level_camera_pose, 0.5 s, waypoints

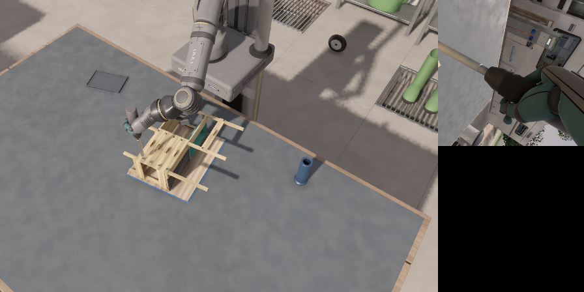R -255 863 718, -65 50 57, -61 10 -79, 0, tips 13 40 103, 18 47 103, 4 29 98. Base. Camera 1138, 1 81 59, 100 -1 0
R436716430435550557439510421000t500500500i500500500m500500500 B500500500

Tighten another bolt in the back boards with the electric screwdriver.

R436716429434550557439510421000t506514494i499489495m500497497
